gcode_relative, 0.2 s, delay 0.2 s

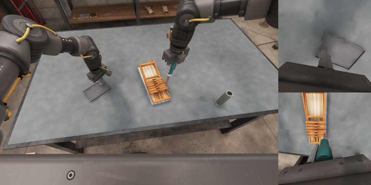R 570 -163 197, 2 0 -100, 50 -86 1, 34. L 609 236 22, 0 0 -100, -80 60 0, 0. Base. Head 0 58. Camera 119 0 689, 53 0 -85, 0 -100 0

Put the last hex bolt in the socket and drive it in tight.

T1 G91 G1 X0.0 Y0.0 Z0.0 A0.0 B0.0 C0.0 S0.0
T2 G91 G1 X-1.9 Y1.1 Z-0.2 A0.0 B0.0 C0.0 S0.4
